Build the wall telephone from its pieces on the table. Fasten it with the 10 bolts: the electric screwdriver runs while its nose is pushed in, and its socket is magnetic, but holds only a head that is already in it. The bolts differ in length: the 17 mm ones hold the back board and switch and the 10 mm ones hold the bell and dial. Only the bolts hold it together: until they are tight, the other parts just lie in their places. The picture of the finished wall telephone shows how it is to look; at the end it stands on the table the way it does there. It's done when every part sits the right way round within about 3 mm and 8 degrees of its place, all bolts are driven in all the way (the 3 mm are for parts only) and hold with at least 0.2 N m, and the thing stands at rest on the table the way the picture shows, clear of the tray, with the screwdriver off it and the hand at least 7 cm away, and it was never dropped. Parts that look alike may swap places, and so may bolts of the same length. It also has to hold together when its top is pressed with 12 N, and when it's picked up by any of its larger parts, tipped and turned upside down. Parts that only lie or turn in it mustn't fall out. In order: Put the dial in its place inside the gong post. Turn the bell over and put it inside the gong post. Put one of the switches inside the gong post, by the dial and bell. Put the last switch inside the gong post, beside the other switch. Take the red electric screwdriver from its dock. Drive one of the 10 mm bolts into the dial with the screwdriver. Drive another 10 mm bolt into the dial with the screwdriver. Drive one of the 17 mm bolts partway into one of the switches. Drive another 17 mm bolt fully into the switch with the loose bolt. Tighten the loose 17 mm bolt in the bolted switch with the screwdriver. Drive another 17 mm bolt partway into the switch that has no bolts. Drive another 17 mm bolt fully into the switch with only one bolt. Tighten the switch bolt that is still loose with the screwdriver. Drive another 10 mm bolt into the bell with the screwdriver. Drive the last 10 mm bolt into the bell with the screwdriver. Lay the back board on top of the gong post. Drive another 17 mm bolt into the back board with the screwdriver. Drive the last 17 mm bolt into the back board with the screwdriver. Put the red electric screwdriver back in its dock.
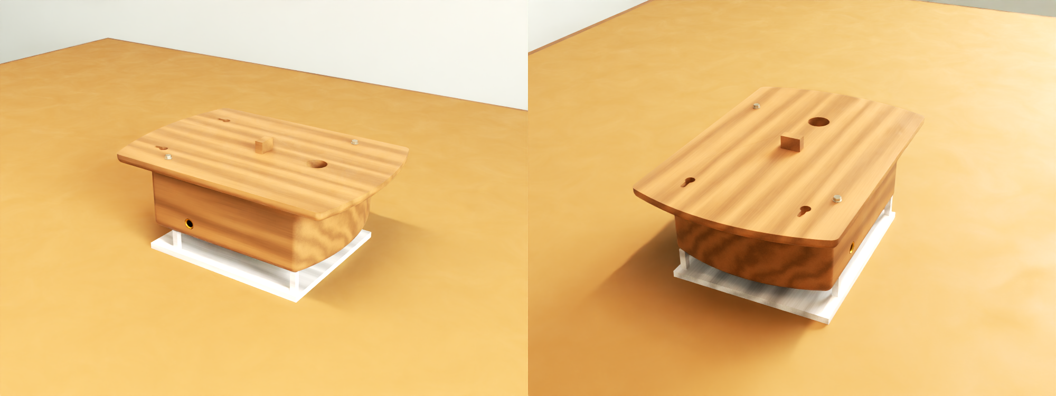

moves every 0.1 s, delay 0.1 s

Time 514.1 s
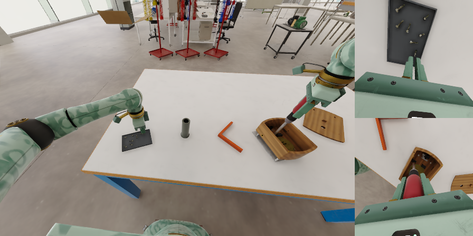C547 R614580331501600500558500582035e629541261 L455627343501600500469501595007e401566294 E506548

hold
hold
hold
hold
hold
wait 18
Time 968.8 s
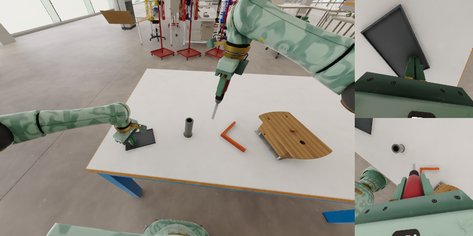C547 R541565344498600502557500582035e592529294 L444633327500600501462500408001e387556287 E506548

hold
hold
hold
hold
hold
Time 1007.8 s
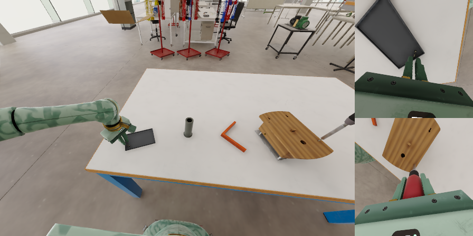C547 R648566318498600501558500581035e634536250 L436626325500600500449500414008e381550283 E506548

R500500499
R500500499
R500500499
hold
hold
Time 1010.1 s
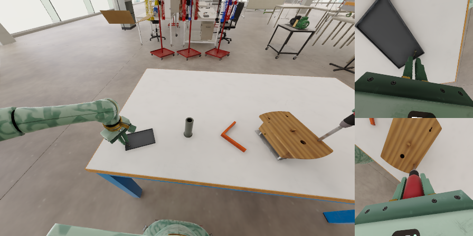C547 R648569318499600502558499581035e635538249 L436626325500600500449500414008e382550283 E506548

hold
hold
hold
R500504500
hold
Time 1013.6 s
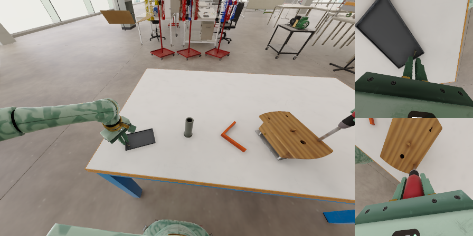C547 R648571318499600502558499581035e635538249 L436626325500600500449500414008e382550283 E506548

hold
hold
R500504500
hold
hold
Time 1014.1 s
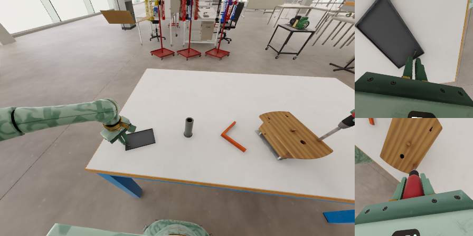C547 R648571318499600502558499581035e635538249 L436626325500600500449500414008e382550283 E506548

hold
R500505500
hold
L500500500500500500506
L502501499
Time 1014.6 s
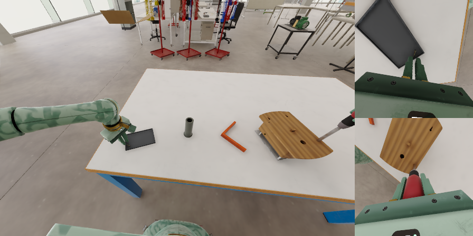C547 R648571318499600502558499581035e635538249 L436626325500600500449500414009e382550283 E506548

L504501498500499500497
L505501497
L504502498
L504502498
L504502497
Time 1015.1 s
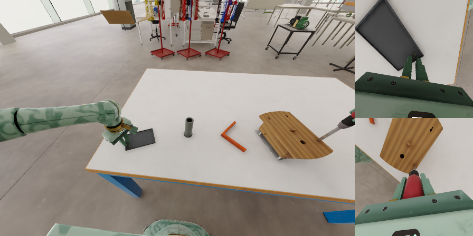C547 R648571318499600502558499581035e635538249 L438627324500600500450500413011e382551284 E506548

L505502497
L505502498
L504502499
L502503499
L501504499
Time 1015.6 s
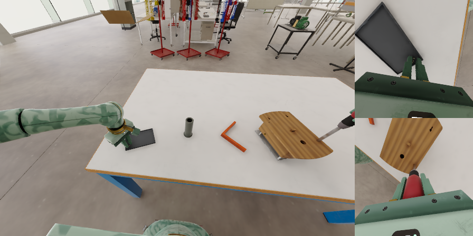C547 R648571318499600502558499581035e635538249 L440629323500600500450500414011e383551285 E506548

L501504499
L501504500
L500503500
hold
hold
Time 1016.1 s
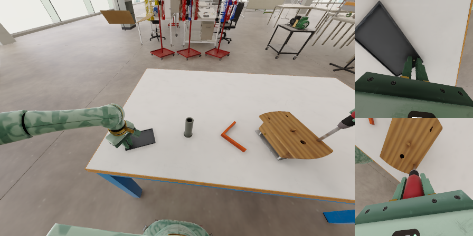C547 R648571318499600502558499581035e635538249 L440631322500600500450500413011e384552285 E506548

L501500501500499500497
hold
L500499500500500500497
hold
hold
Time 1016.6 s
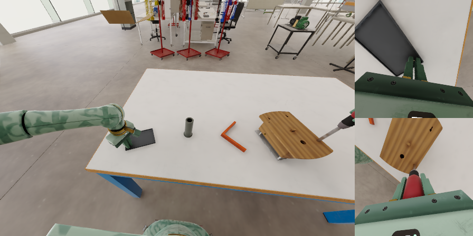C547 R648571318499600502558499581035e635538249 L440631322500600500450500413006e384552285 E506548

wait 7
L503500501
L506500502
L507500503
L507499503
L506499502
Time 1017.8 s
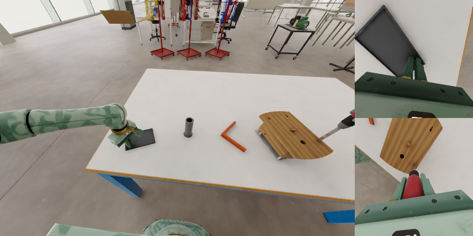C547 R648571318499600502558499581035e635538249 L442631323500600500450500413006e385553286 E506548

hold
L502500501
L501500501500500500506
hold
hold
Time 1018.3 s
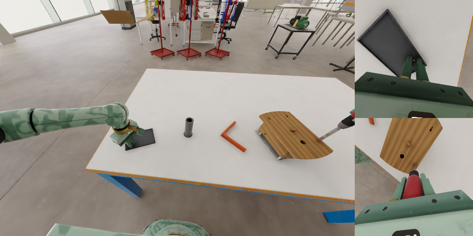C547 R648571318499600502558499581035e635538249 L444631324500600500450500413012e386553287 E506548

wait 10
L500498500500500500497
L498491501
L495486503
L492490504
L491495505
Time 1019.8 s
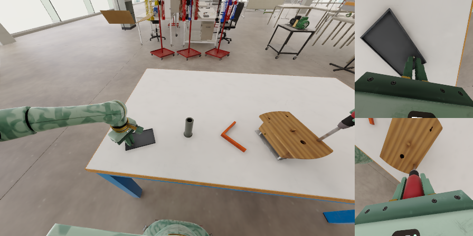C547 R648571318499600502558499581035e635538249 L443627325500600500450500413008e385551287 E506548

L494498504
L497499502
hold
hold
hold
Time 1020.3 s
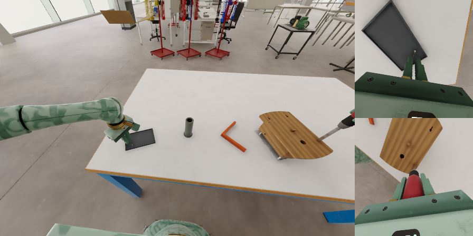C547 R648571318499600502558499581035e635538249 L440626326500600500450500413008e384550286 E506548

L501500500
hold
hold
hold
hold
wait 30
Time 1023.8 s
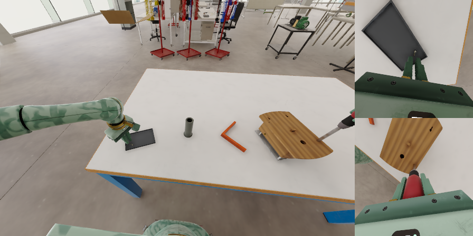C547 R648571318499600502558499581035e635538249 L440626326500600500450500413008e384550286 E506548

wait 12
L501501500
L501503499
L502504499
L502504499
L502504499
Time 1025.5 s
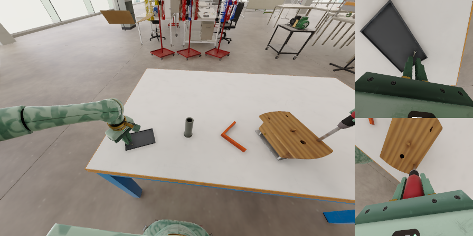C547 R648571318499600502558499581035e635538249 L440627326500600500450500413008e384551286 E506548

L502504499500499500500
L502505499
L502505499
L501504499
L500504500
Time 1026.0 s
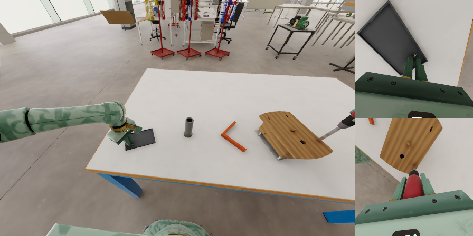C547 R648571318499600502558499581035e635538249 L441630325500600500451500413008e385553286 E506548

L500504501
L501503501
hold
hold
L500500500501500500497
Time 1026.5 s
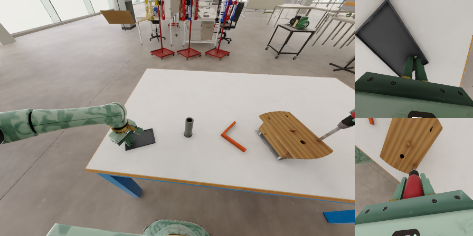C547 R648571318499600502558499581035e635538249 L441632326500600500451500413008e386553287 E506548

hold
L500500500500500500500
hold
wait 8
R500504499
R499502499500500499500
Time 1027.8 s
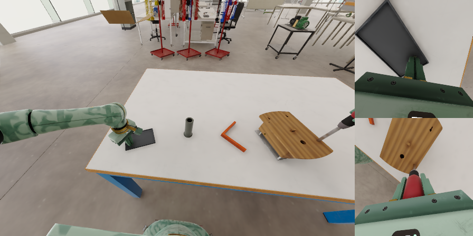C547 R648571318499600502558499581035e635538249 L441632326500600501451501413002e385553286 E506548

R496500498501500497500
R492500496502500494500
R489500494504500491500
R487501493505500489500
R486503492505500489500
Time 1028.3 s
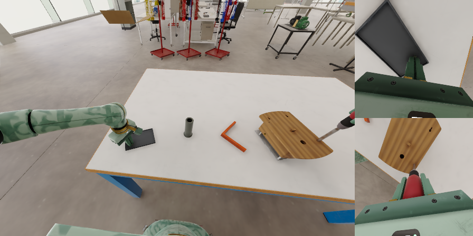C547 R644570316510599508558488581035e636538244 L441632326500600501451501413002e385553286 E506548

R487503492505500490500
R488503493504500491500
R490502495502500493500
R492501496501500495500
R495499497501500497500
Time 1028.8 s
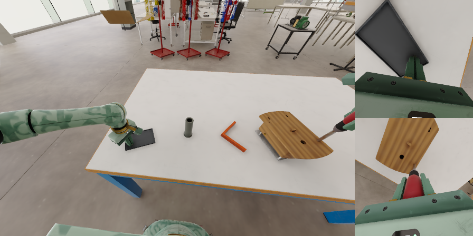C547 R637572313528595516554471579035e638538235 L441632325500600501451500413002e385553286 E506548

R498497498 L500500499
R499495499
R499493499
hold
R500497500
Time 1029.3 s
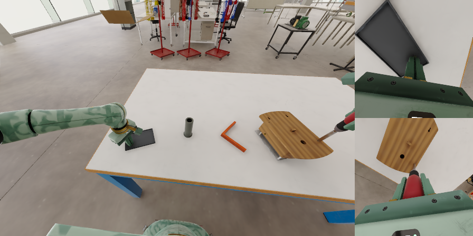C547 R636570312529594517553470579035e638538235 L441632325500600501451501413002e385553286 E506548

hold
hold
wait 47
R498493499 L500492500500501500500
R494488500 L501483500501503500500
R483488502500500501500 L504482501503511499500
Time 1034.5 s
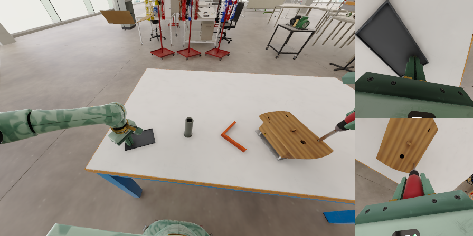C547 R636568312529594517553470579035e638538236 L441629326500600501450501413002e384552286 E506548

R470493504499500502500 L508488501506520497500
R462496506499500502500 L510493502508527497500
R459496507499500502500 L511495503510532498500
R459495507499500503500 L513495503512533498500
R459495506499500503500 L513496502512533499500e496500494
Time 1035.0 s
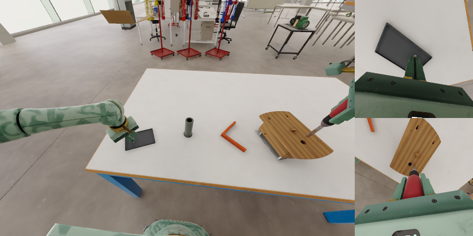C547 R620566315526595515554472579035e636537244 L445624327506599512420512441002e383552284 E506548

R460495506499500503500 L512496502513533501500
R460495507499500503500 L512495502514533502500
R459495507498500503500 L513495502514532503500
R458495507 L513495503515532504500
R459495506499499502500 L513495503516532505500
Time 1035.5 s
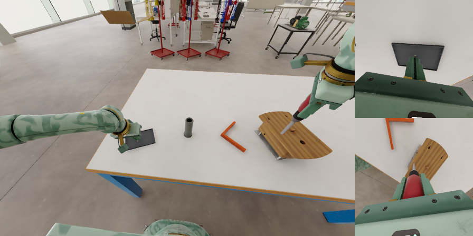C547 R595564319521597512556478580035e628532261 L453623329518594531402515510002e381554281 E506548

R459495505499499503500 L513495502516531506500
R459495505499500504500 L513494501517530507500
R458495506499500503500 L512494502518529508500
R458495507499500503500 L512494502518528510500e500500501
R459494507499500503500 L512494502519528511500
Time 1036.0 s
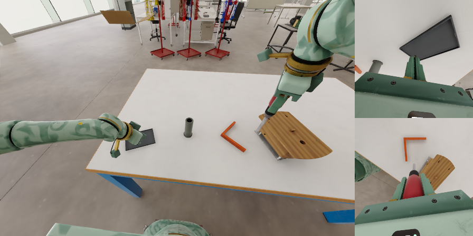C547 R572562322516598510556483581035e618526275 L460620331527584546424490564002e380555280 E505548

R460495506499500503500 L513494502520528511500
R459495506500500503500 L513494501520526512500
R459496506500500503500 L513494501521525514500
R460496506499500503500 L512494502521524514500
R460495506499500503500 L512494502521523515500e504500504
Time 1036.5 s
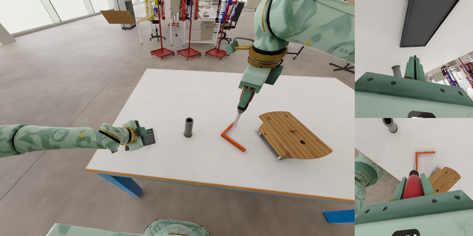C547 R550560326511599508558487581035e603522287 L468616332535572560471447580002e382557281 E506548

R459495506499500503500 L512494501522523516500
R459495507500499503500 L513494501523522517500
R459495507500499503500e467501515 L512494501523520517500
R459495506499500503500 L512493501523519518500
R459495505499500503500 L512494501524518519500
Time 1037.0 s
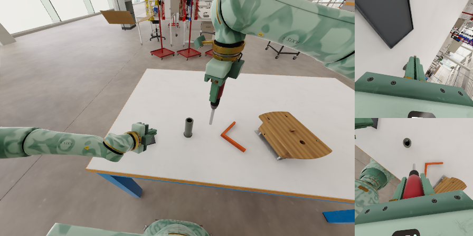C547 R529559329507600506558491581035e588521294 L474614333541558570518419556002e384558283 E506548

R460495505499500503500 L512494502524516519500
R460495506500500503500 L512493501524515520500e510502512
R460495507500500503500 L512493501525514521500
R460495507499500503500 L512493501525513521500
R462494506500500503500 L512493501525512521500
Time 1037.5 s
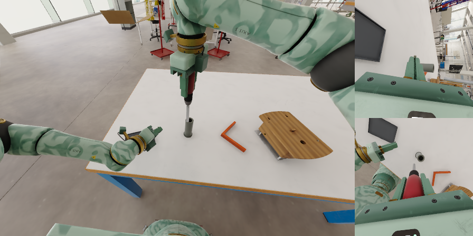C547 R507556332502600503558496581035e568519298 L481610334546540579561421505002e389559288 E506548

R467495505500500503500e467506501 L512493500526511522500e516501511
R477500504 L512493500526509522500
R487507502 L512494500526507522500
R495509501 L512494500526506522500
R498509500 L511493500524505522500e518500512
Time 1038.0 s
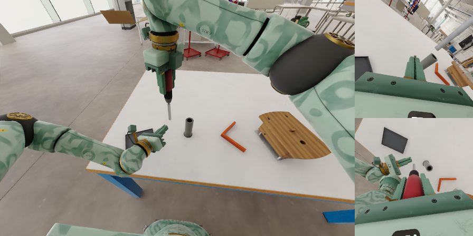C547 R491557335499600502558499581035e553521299 L488607335549520585584463460002e398561294 E506548

R500506500 L508494500519503517500
R500503499 L505496500512501510500
L503498500506500505500
hold
R501499500
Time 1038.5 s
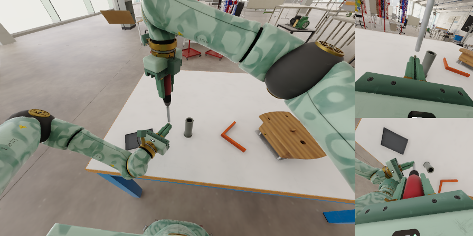C547 R490560335498600502558499581035e553523299 L492605335549507587587501450002e404561298 E506548

hold
hold
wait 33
R500499499
R500502499
R499504499
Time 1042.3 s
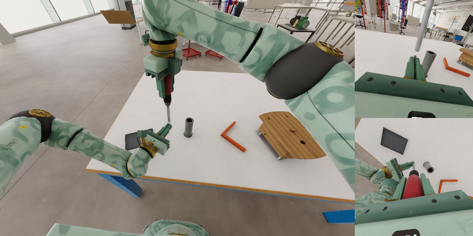C547 R491561335498600502558499581035e553524299 L492605335549507587587500450002e404561298 E506548

R499504499
R500502499
R501501499
R500500499 L500499499
hold
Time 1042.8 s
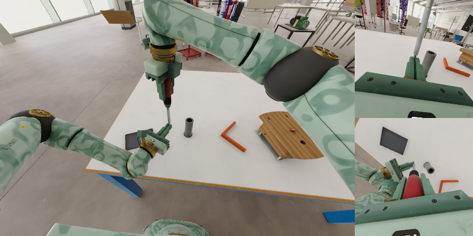C547 R491563335499600502558499581035e553525299 L492605335549507587587500450002e404561298 E506548

hold
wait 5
R501499500
R501500500
R501501499
R500502499
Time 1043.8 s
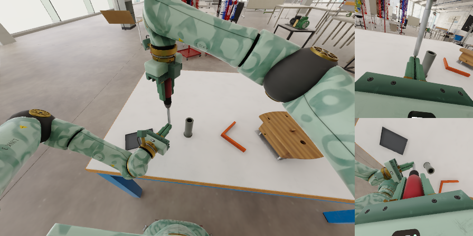C547 R491564335498600502558499581035e553526299 L492605335549507587587500450002e404561298 E506548

R500503499
R500504499
R500506499
R500507499
hold
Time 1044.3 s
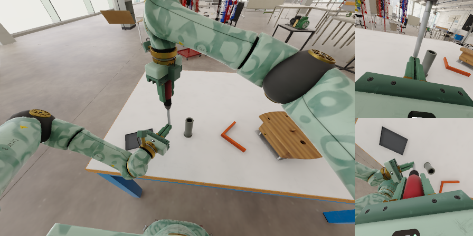C547 R491565335498600502558500581035e553527300 L491605335549508587587500450002e404561298 E506548

R501503500
R501502500500500500490
R500502500500500500490
R500502499500500500490
R500502499500500500490
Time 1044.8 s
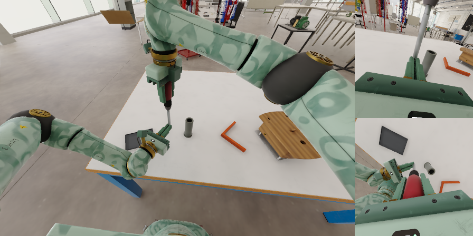C547 R491566335498600501558500581035e553527300 L491605335550508586587500450003e404561298 E506548

hold
hold
hold
hold
R500502499500500500490
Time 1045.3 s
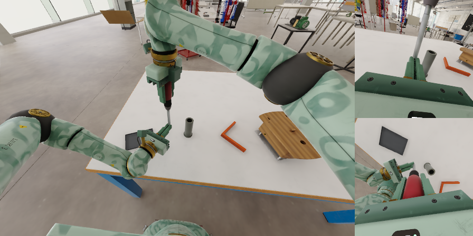C547 R491566335498600502558500582035e554527300 L492605335550508586587500450003e404561298 E506548

R500502499500500500490
R501502499500501500490
hold
hold
R500503499
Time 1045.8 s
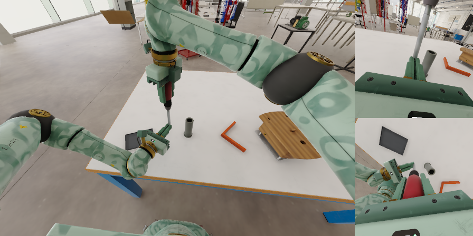C547 R491566335498600502558500581035e554527300 L492605335550508586587500450003e404561298 E506548

R500502499
hold
R500500499
R500497499
R500496499 L500498499501500500513
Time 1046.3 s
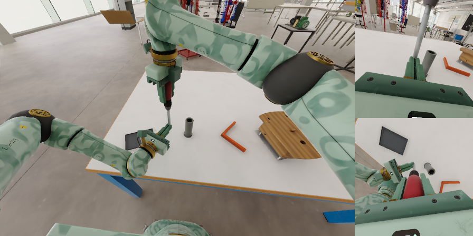C547 R491566335498600502558500581035e554527300 L492605335550508587587500450003e404561298 E506548

hold
hold
hold
R500497499
R500496499
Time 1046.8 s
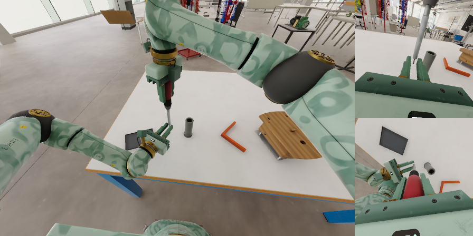C547 R491565335498600502558500581035e553527300 L492605335550507587587501450016e404561298 E506548

R500495499
R500493500
R500492500
R500493499
R500494499
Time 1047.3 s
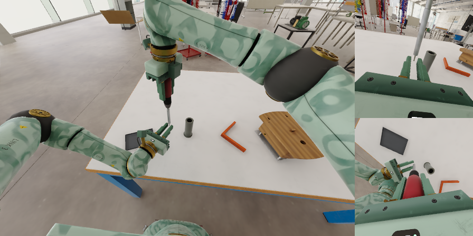C547 R491563335498600502558500581035e553525299 L492605335549507587587501450016e404561298 E506548

hold
R500497499
hold
hold
hold
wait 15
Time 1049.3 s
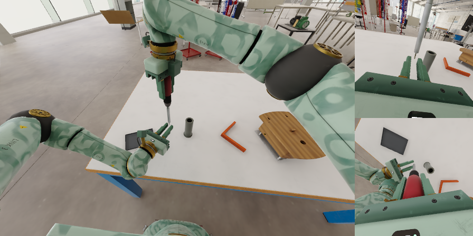C547 R491562335498600502558500581035e553524299 L492605335550507587587501450016e404561298 E506548

hold
hold
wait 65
R502497499
R507492499 L498499495
R517489500 L495498492
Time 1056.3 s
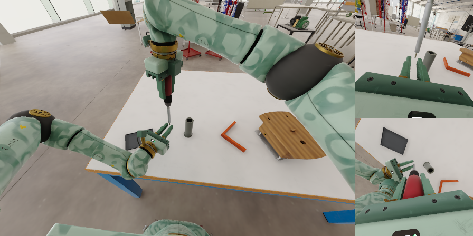C547 R491561335498600502558500581035e553524299 L491605335550507587587501450016e404561298 E506548

R533493501 L492498491499500500500
R546498502e541506500 L489498493497500501500e486496493
R552501503 L486497499494501504500e479489490
R552502503 L481495504492501506500e475483488
R551501503 L478494507490500506500e474479487
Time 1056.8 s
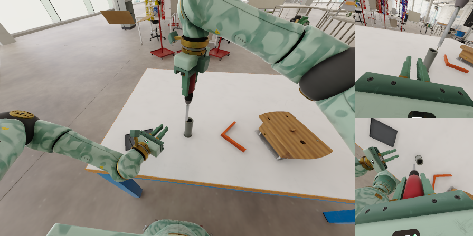C547 R513560337498600502558500581035e570525299 L485604332550515586586501450016e397559294 E505548

R551501502 L478495508489500506500e475479485
R551502502 L479495508490501506500
R551502503 L478494507490501507500e480476486
R551502503 L477494507489500507500
R551502502 L478493507489500506500e483480483
